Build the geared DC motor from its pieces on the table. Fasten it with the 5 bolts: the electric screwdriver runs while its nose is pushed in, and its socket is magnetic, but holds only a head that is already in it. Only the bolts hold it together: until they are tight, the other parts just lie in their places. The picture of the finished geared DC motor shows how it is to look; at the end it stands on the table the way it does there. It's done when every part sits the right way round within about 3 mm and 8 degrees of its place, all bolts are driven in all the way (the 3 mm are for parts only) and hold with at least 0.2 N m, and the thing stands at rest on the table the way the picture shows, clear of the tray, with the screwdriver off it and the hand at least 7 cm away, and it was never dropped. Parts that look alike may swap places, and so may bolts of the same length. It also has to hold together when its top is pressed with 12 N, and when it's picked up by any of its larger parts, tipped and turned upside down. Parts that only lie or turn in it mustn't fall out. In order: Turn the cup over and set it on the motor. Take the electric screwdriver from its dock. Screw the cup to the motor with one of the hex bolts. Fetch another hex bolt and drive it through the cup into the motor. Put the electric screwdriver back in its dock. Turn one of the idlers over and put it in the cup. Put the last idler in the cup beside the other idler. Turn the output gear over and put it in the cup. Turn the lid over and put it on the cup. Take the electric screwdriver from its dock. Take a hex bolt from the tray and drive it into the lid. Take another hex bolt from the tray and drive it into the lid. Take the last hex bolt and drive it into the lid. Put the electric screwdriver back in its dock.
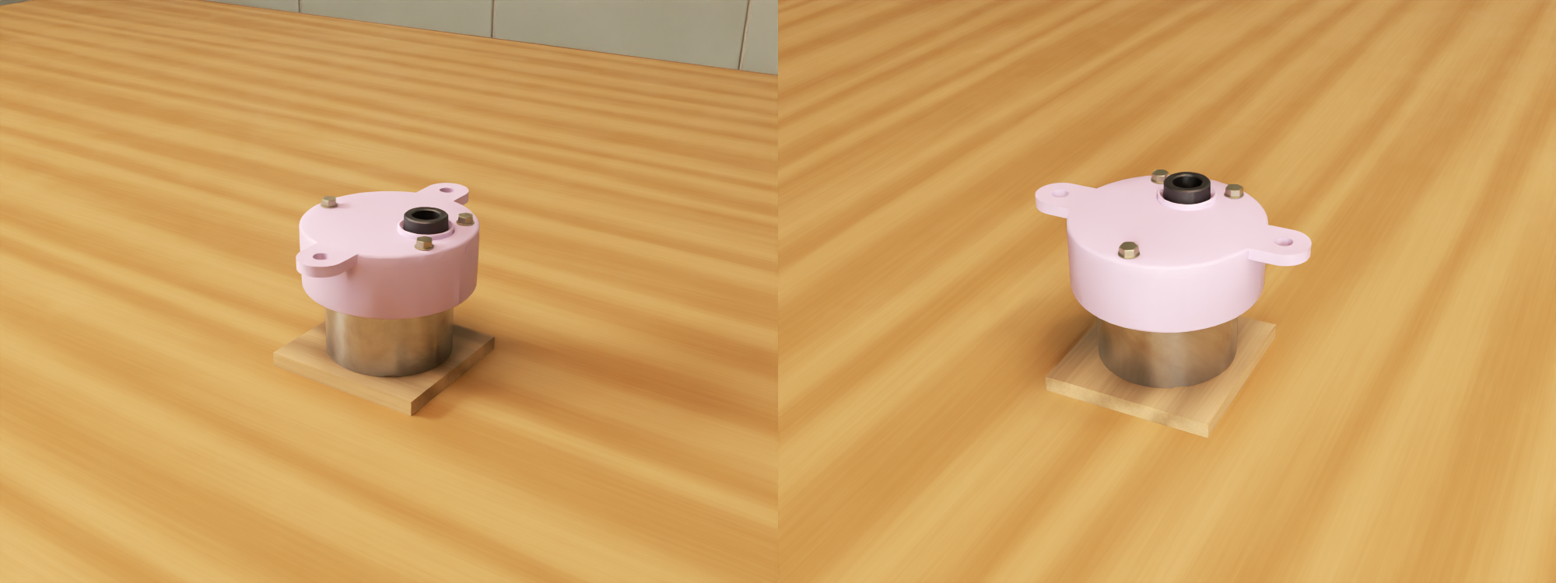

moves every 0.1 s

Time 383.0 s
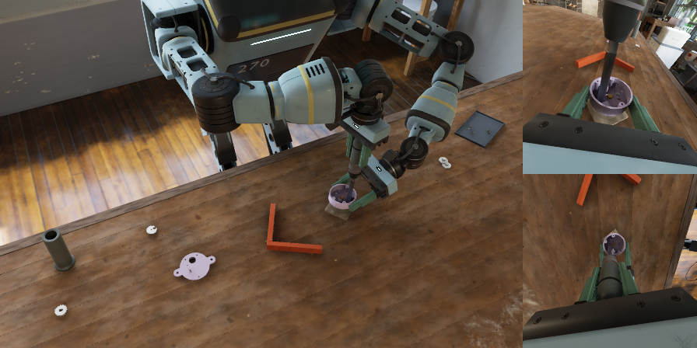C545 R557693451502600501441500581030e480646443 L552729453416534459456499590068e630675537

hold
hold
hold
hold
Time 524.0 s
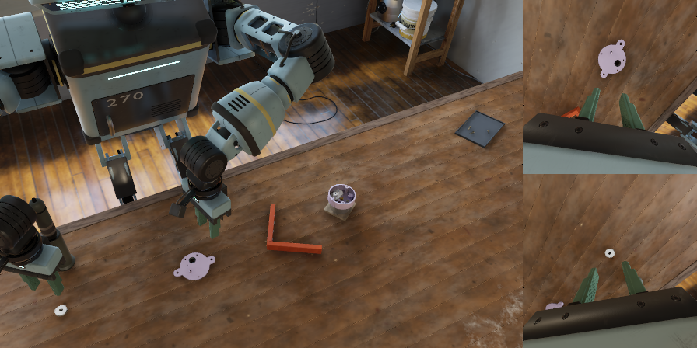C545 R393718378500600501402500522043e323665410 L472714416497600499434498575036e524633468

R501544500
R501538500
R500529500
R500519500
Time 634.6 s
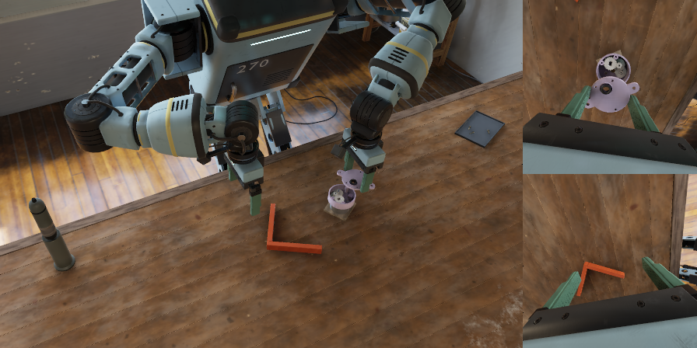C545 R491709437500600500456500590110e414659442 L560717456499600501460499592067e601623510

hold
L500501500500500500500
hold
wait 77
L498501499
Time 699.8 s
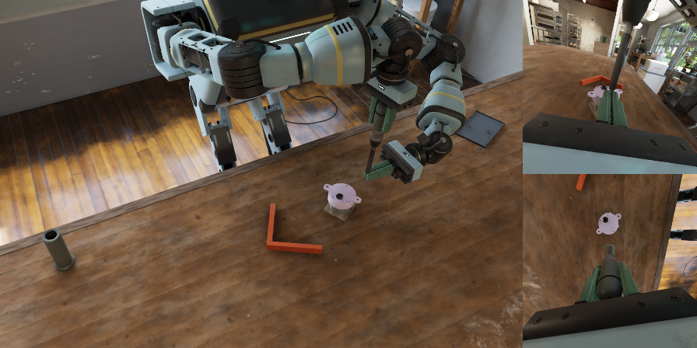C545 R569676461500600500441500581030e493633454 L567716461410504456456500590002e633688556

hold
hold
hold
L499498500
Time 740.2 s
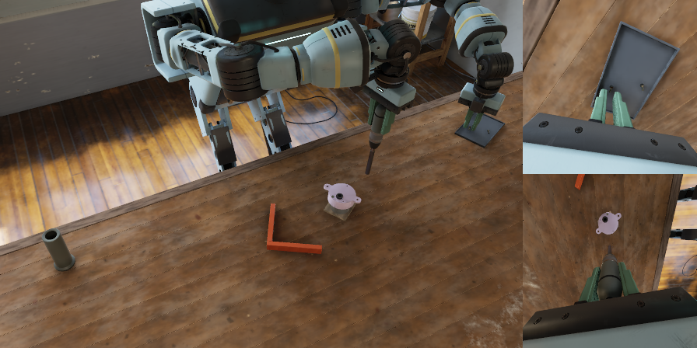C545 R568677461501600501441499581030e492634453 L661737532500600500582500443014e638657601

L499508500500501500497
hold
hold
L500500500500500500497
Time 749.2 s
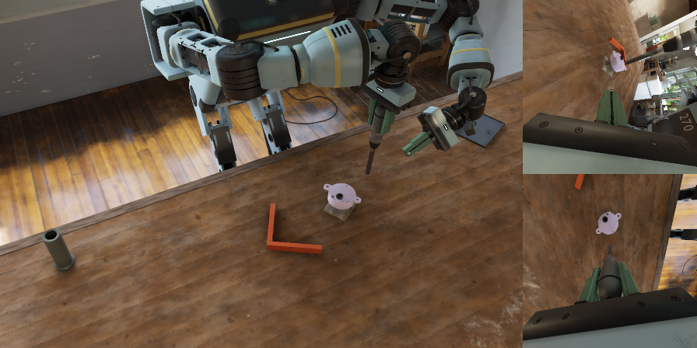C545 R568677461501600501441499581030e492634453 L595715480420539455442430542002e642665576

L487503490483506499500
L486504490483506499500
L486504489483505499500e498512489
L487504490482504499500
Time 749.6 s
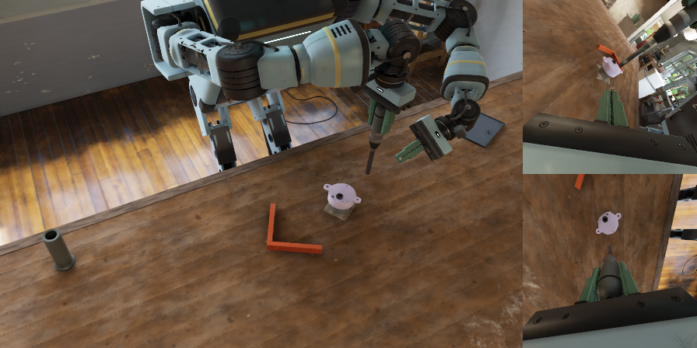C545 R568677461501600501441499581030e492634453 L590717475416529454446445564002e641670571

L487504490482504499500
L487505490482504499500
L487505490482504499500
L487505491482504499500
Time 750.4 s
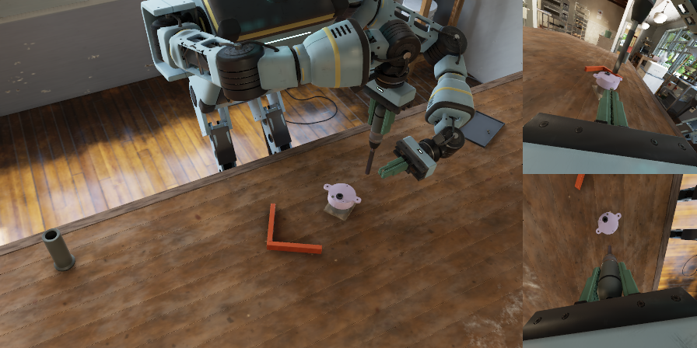C545 R568677461501600501441499581030e492634453 L578721466411507454454489588002e635687562

L478501488489502499500
L478500489494501499500
L481499491498501500500
L486499494
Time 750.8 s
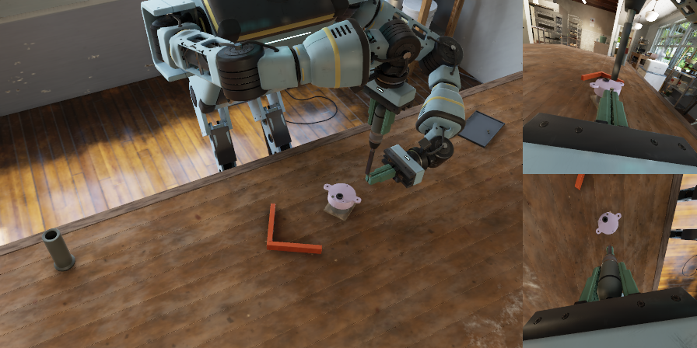C545 R568677461501600501441499581030e492634453 L569721461410503456456500590002e632691556

hold
L499500499
hold
hold
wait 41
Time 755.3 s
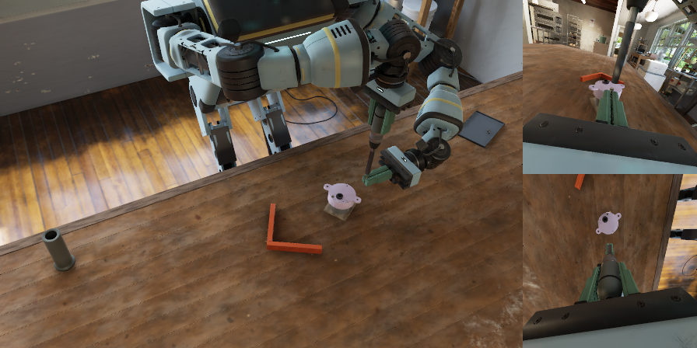C545 R568677461501600501441499581030e492634453 L567721460410503456456499590002e632691555

L499496501
L499493501
L500492500
L500493500
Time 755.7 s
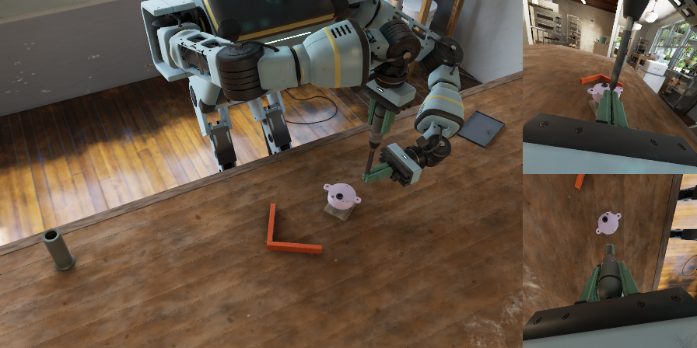C545 R568677461501600501441499581030e492634453 L567718461410503456456499590002e632690556

L500493500
L500493500
L500492499
L500492500
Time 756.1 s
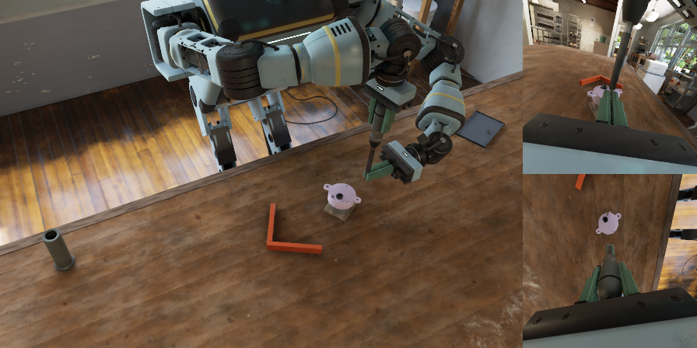C545 R568676461501600501441500581030e492633453 L567716461410504456456499590002e633689556

hold
hold
hold
L499497500
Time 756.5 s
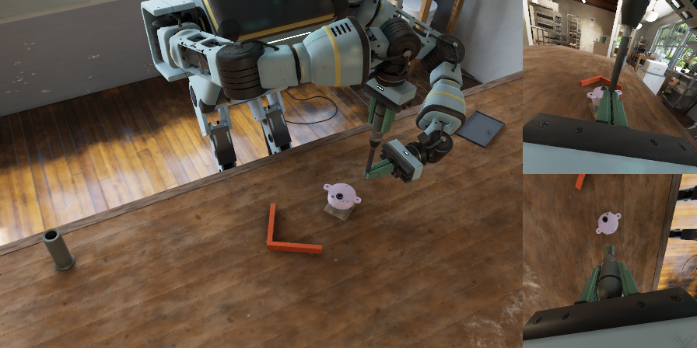C545 R568676461501600501441499581030e492633453 L567716461410504456456499590002e633688556

hold
hold
hold
hold
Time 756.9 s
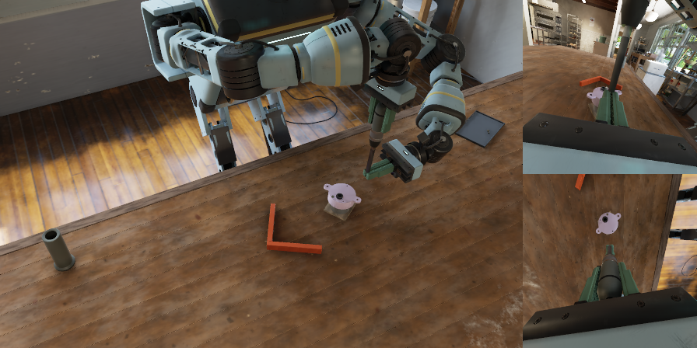C545 R568676461501600501441499581030e492633453 L567715461410504456456499590002e633688556

hold
L500498500499500500507
hold
hold
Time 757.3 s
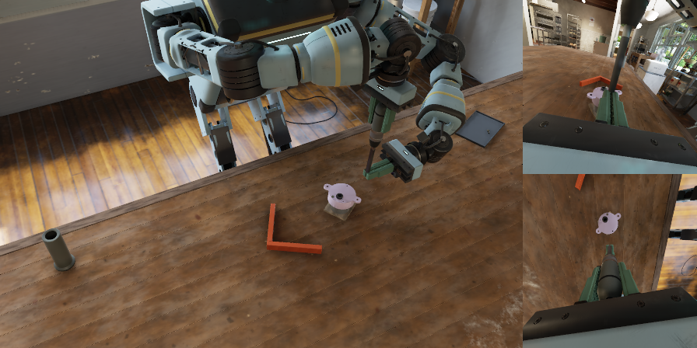C545 R568676461501600501441499581030e492633453 L567715461410504456456500590003e633688556

L500499500
L500498500
hold
hold
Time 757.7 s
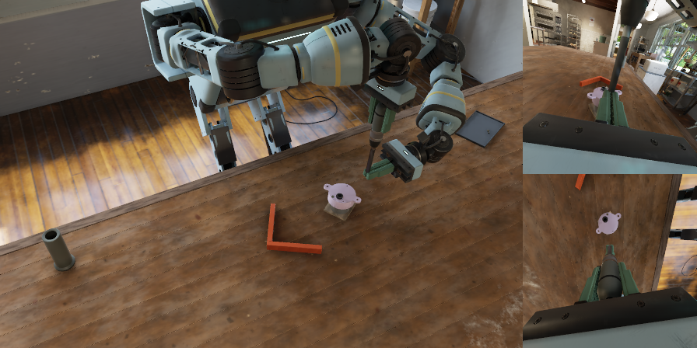C545 R568676461501600501441499581030e492633453 L567715461410504456456500590003e633688556

hold
hold
L499499500
L500499500
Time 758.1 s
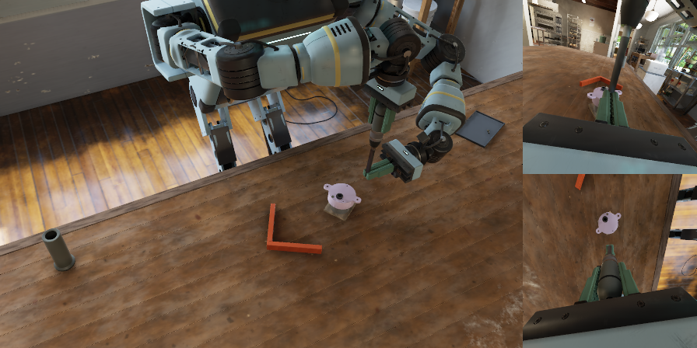C545 R568676461501600501441499581030e492633453 L567715461410504456456500590002e633688556

hold
hold
L500499500500500501515
L500498500500500501512
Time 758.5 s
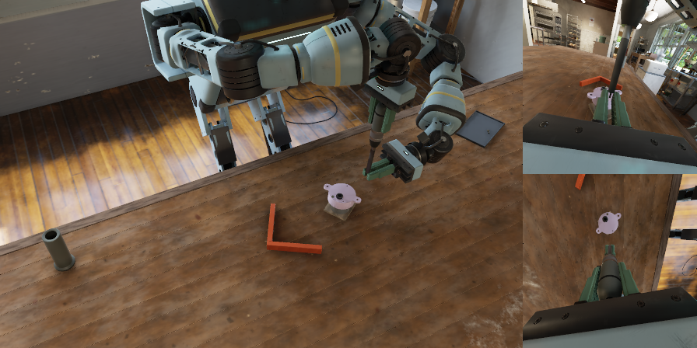C545 R568676461501600501441500581030e492633453 L567715461410504456456500590015e633688556

hold
L500502500
L500504500500500500518
L500508501
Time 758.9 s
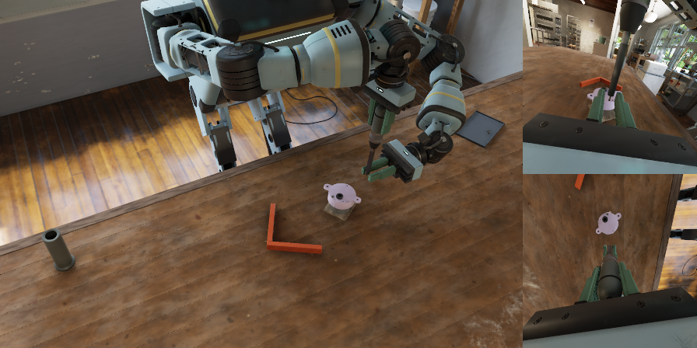C545 R568677461501600501441499581030e492634453 L567715461410503456456500590026e633688556

L499513500501500499535
L498518499502499496500e499499495
R499499499 L497521498503499492528
R495500495 L497523498505500489500
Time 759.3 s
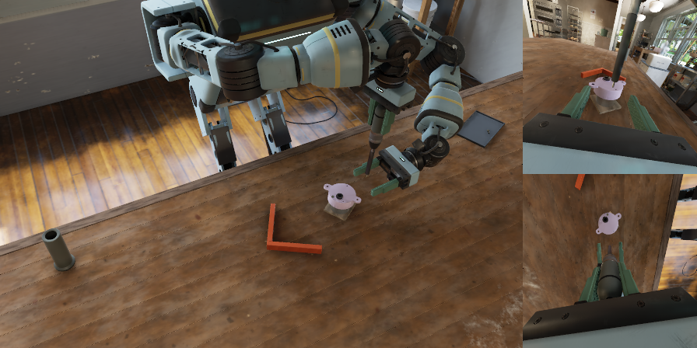C545 R568677461501600501441500581030e492634453 L566724460411512456456500590074e633688554

R490502490 L494523496506500489516
R485503487 L487518493505500491500
R483503485 L479512490503500493500
R483503484e483500491 L475506488
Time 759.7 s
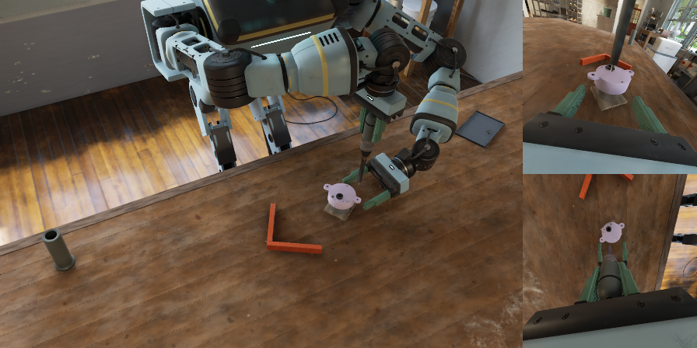C545 R562678454501600501441500581030e486635449 L559731456413525457456500590084e632687548

R483504484 L476502489500500499496
R482503484 L481500491e493499486
R483502485 L486498493
R487503488 L492500497
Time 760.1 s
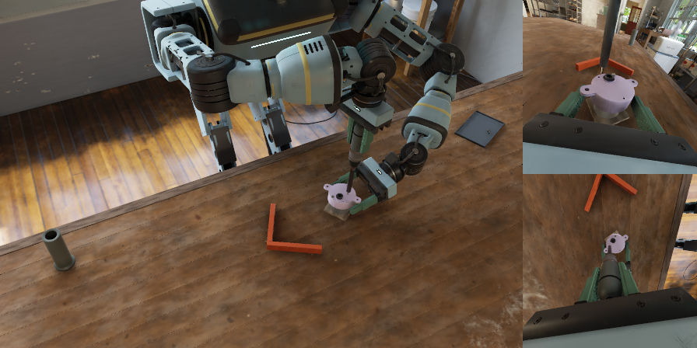C545 R554680448501600501441500581030e478635445 L552730453413525457456500590080e629687542

R491503492500500501500
R496500496
hold
L500499500500500500481
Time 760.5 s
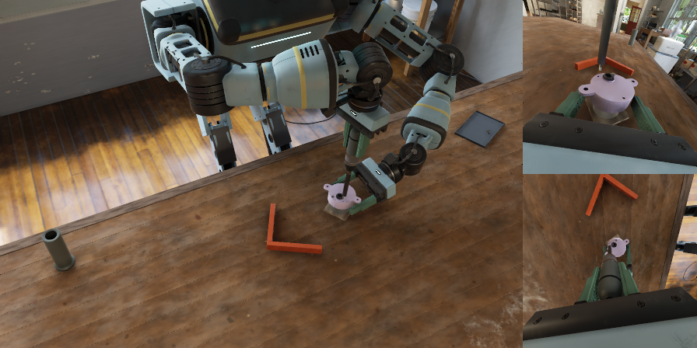C545 R553681446500600501441499581030e476636444 L552731453413525457456500590080e629687542

hold
L500500500
hold
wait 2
L500501501500500500504
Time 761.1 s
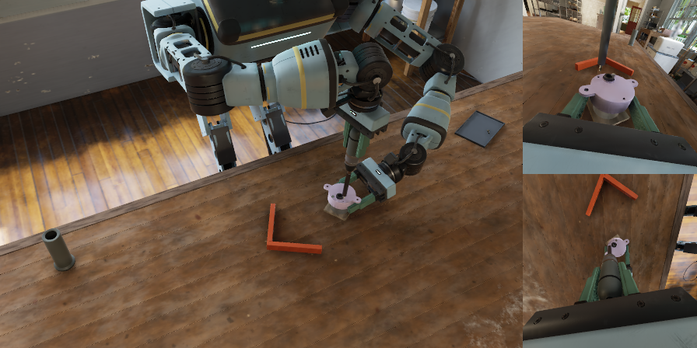C545 R553681446500600501441499581030e476636444 L552730453413525457456500590068e629687542

hold
hold
hold
hold
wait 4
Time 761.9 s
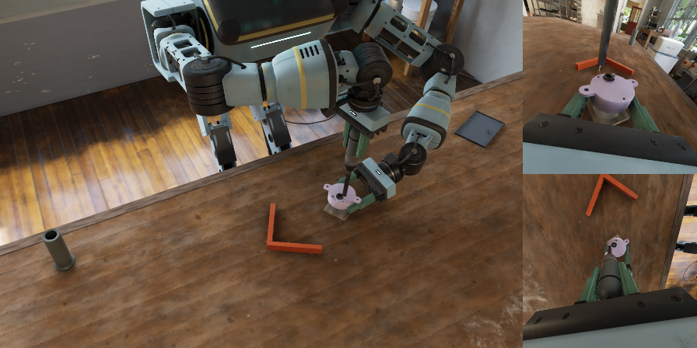C545 R553681446500600501441499581030e476636444 L552730453413525457456500590068e629687542

hold
hold
hold
hold
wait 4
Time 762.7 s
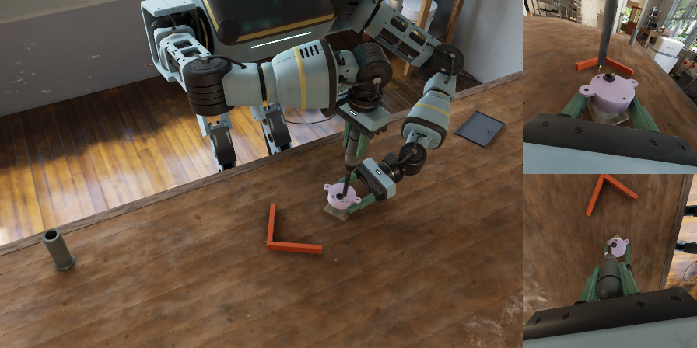C545 R553681446500600501441499581030e476636444 L552730453413525457456500590068e629687542

hold
hold
hold
hold
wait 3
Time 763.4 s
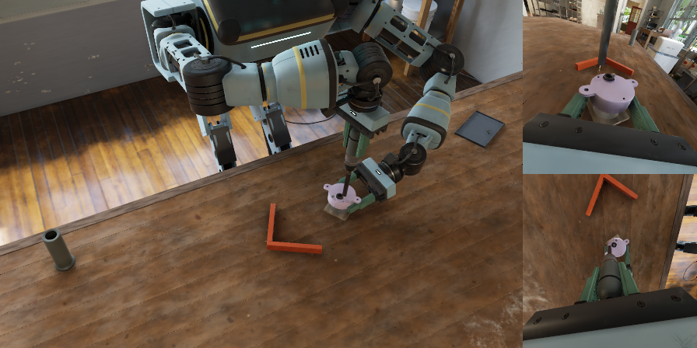C545 R553681446500600501441499581030e476636444 L552730453413525457456500590068e629687542

hold
hold
hold
hold
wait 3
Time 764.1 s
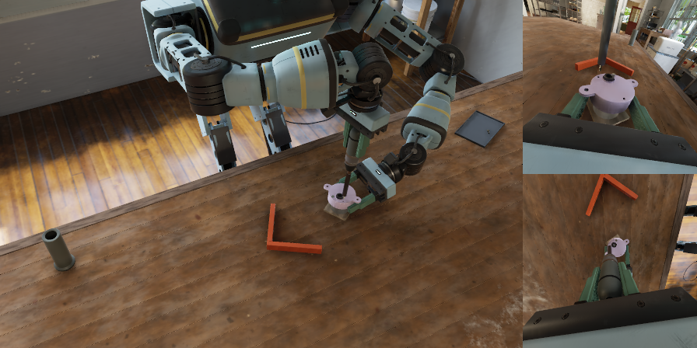C545 R553681446500600501441499581030e476636444 L552730453413525457456500590068e629687542

hold
hold
hold
hold
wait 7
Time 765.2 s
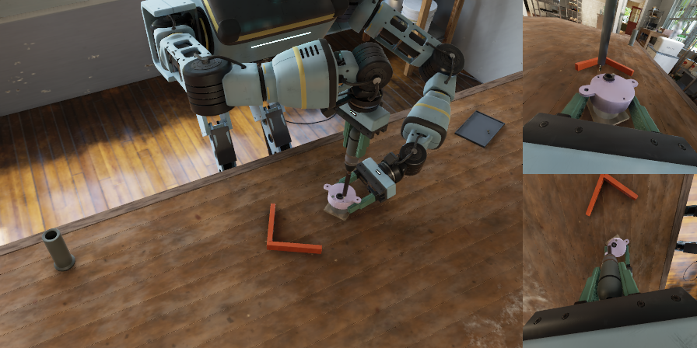C545 R553681446500600501441499581030e476636444 L552730453413525457456500590068e629687542

hold
hold
hold
hold
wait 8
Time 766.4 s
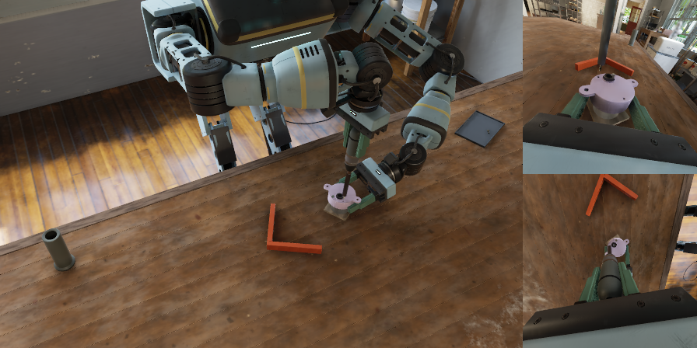C545 R553681446500600501441499581030e476636444 L552730453413525457455500590068e629687542

hold
hold
hold
hold
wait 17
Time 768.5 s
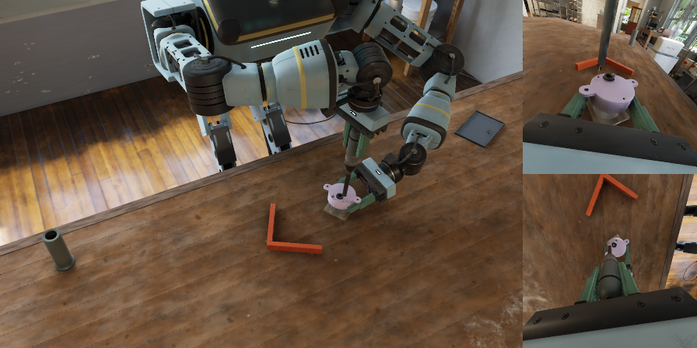C545 R553681446500600501441499581030e476636444 L552730453413525457455500590068e629687542

hold
hold
hold
hold
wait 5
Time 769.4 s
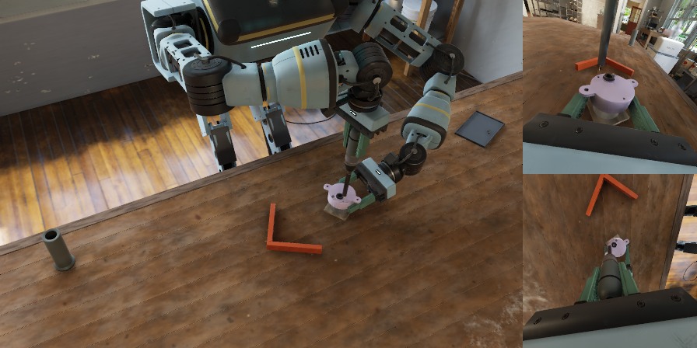C545 R553681446500600501441499581030e476636444 L552730453413525457455500590068e629688542

R500503499
R501507499
R501507500
R501504500
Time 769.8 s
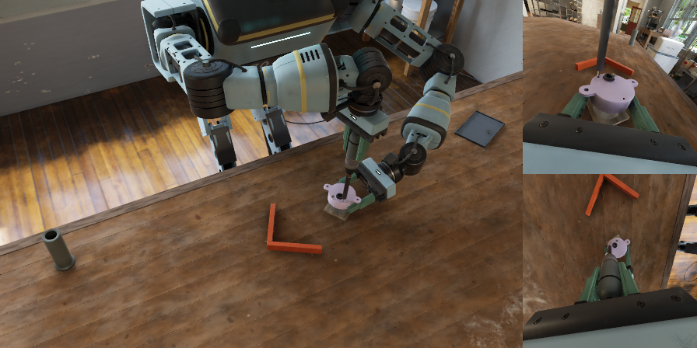C545 R553683446500600501441499581030e476637444 L552730453413525457455500590068e629688542

R500502500
R500501500
hold
R500501500
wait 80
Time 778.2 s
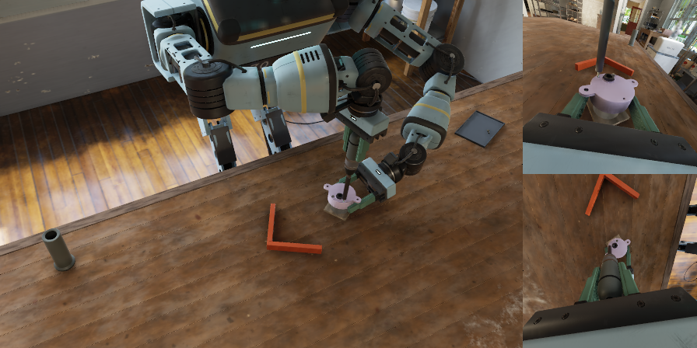C545 R553684446500600501441499581030e476638444 L552730453413525457455500590068e629688542

R499501501
R498501501
hold
R498499500
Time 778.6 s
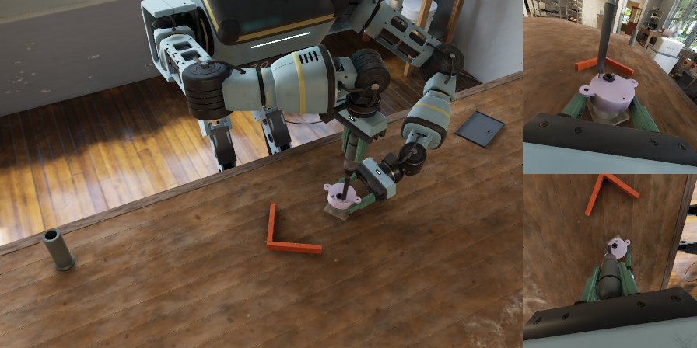C545 R553684446501600501441500581030e476638443 L552730453413525457455500590068e629688542

R498498501501500501500
hold
R500500500
R501500500
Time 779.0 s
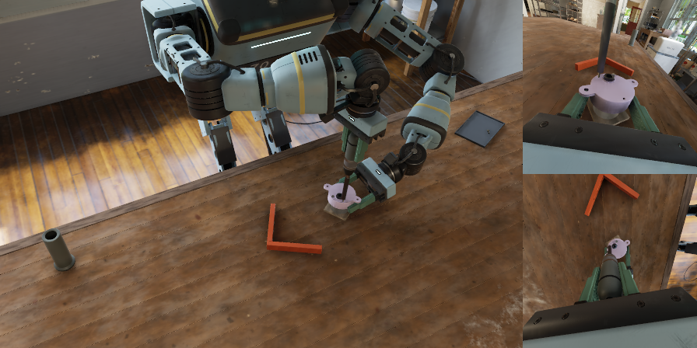C545 R553684446501600501441499581030e475638443 L552730453413525457455500590068e629688542

R501500500
R501499500
hold
hold
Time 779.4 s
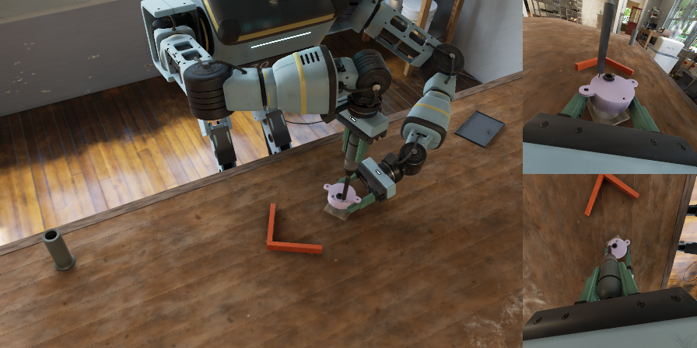C545 R553684446500600501441499581030e476638443 L552730453413525457455500590068e629688542

hold
hold
hold
R500501500
R500503500
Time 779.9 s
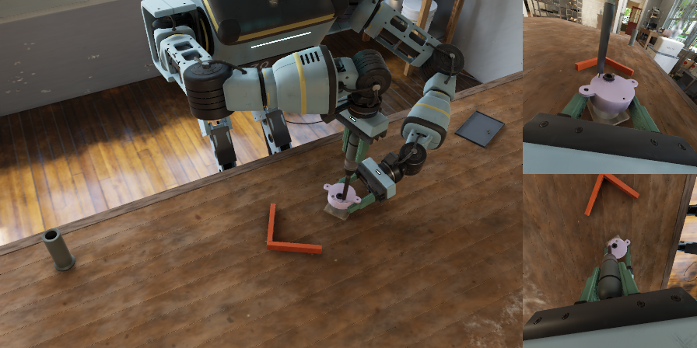C545 R553684446500600501441499581030e476638443 L552730453413525457455500590068e629688542

R500504500
R500504500
R500505500
R500506500
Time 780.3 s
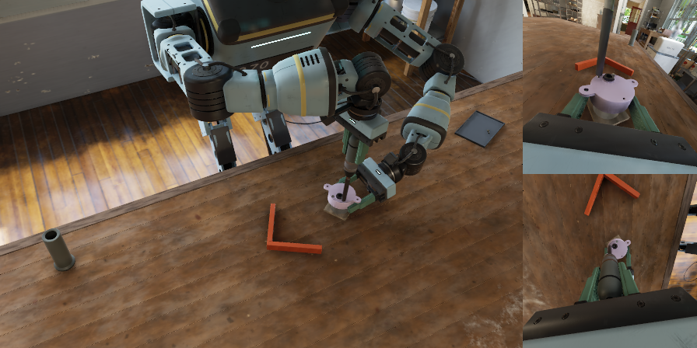C545 R553686446500600502441499581030e476639443 L552730453413525457455500590068e629688542

R500506500
hold
R500505500
hold
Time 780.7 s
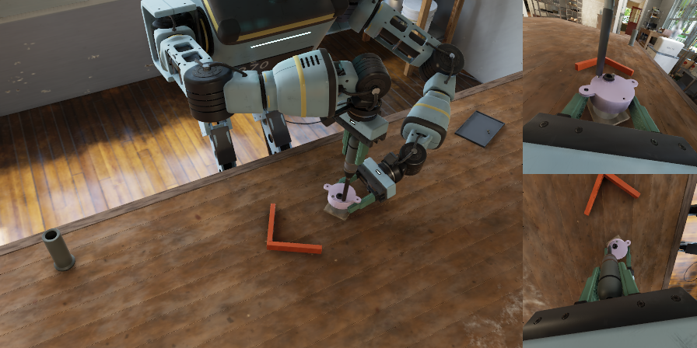C545 R553686446500600502441499581030e476640443 L552730453413525457455500590068e629688542

hold
hold
hold
R500505500
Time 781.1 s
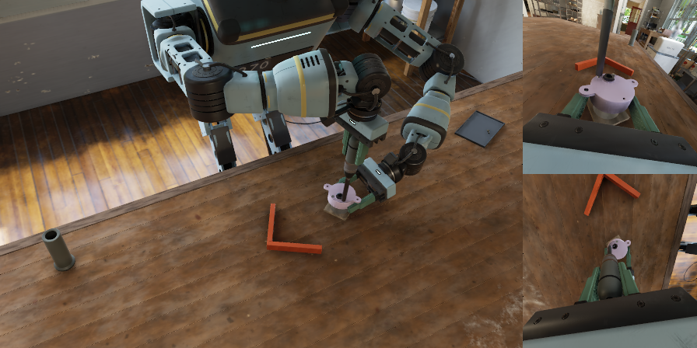C545 R553686446500600502441499581030e476640443 L552730453413525457455500590068e629688542

hold
hold
hold
hold
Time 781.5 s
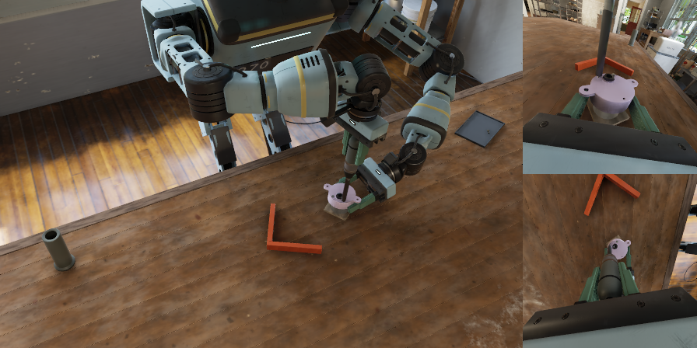C545 R553686446500600502441499581030e476640443 L552730453413525457455500590068e629688542

hold
R500505500
hold
hold
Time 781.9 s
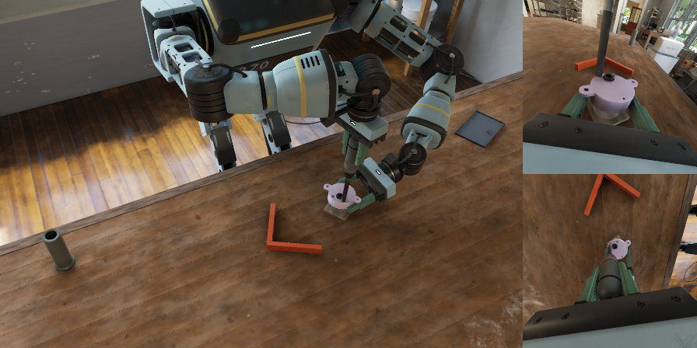C545 R553687446500600502441499581030e476640443 L552730453413525457455500590068e629688542

hold
hold
R500505500
hold
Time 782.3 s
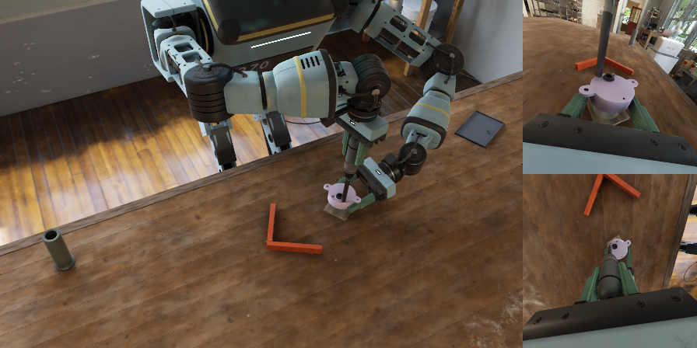C545 R553687446500600502441499581030e476640443 L552730453413525457455500590068e629688542

hold
hold
hold
hold
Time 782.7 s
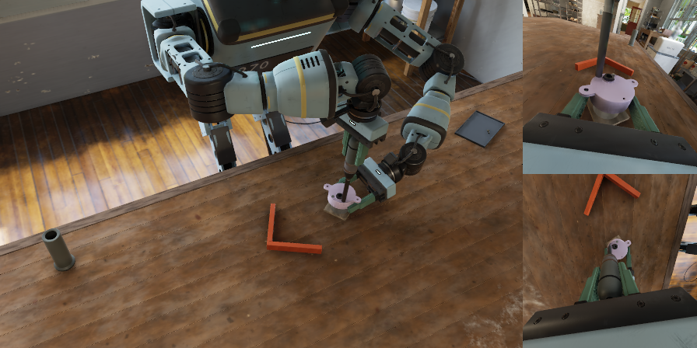C545 R553687446500600502441499581030e476640443 L552730453413525457455500589068e629688542

hold
R500505500
hold
hold
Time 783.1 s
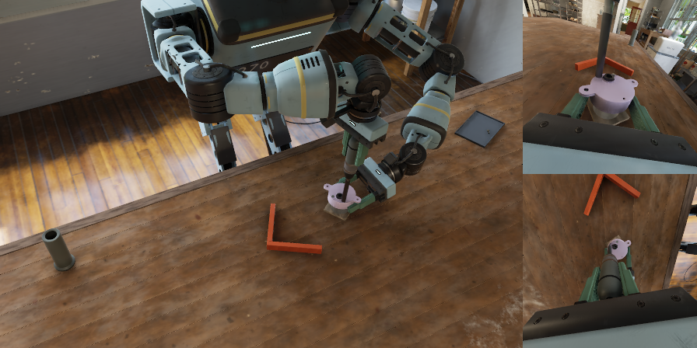C545 R553687446500600502441499581030e476640443 L552730453413525457455500589068e629688542

hold
hold
hold
hold
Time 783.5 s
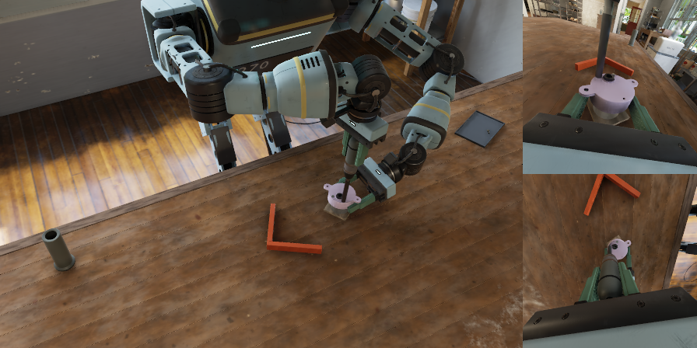C545 R553687446500600502441499581030e476640443 L552730453413525457455500589068e629688542

hold
hold
hold
hold
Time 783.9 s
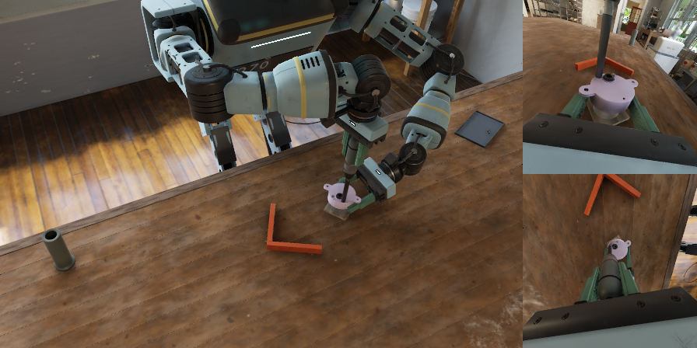C545 R553687446500600501441499581030e476640443 L552730453413525457455500590068e629688542

hold
hold
hold
hold
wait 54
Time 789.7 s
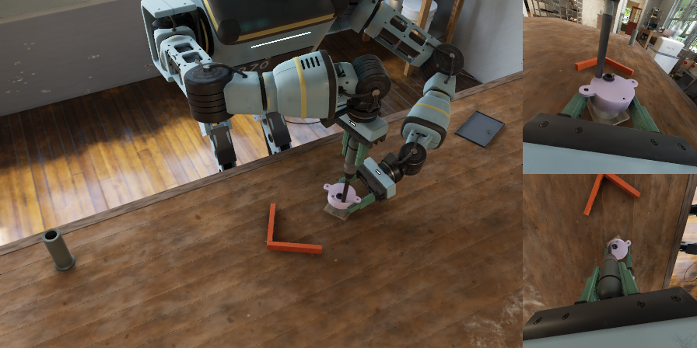C545 R553687446500600502441499581030e476640443 L552730453413525457455500589068e629688542

hold
hold
hold
hold
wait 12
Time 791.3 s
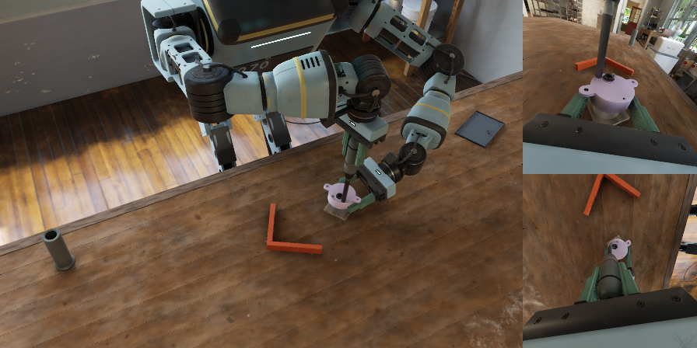C545 R553687446500600502441499581030e476640443 L552730453413525457455500589068e629688542

hold
hold
hold
hold
